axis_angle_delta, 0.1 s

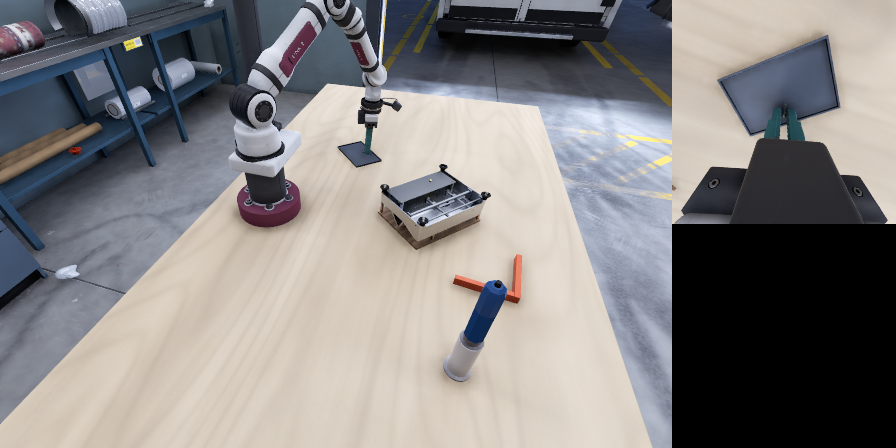R 189 373 17, -3 0 -100, -29 96 1, 9. Camera 400 -648 591, -23 71 -66, 95 30 0

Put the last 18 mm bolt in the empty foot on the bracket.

position: 0.0 0.1 -0.1; gripper: 0.9
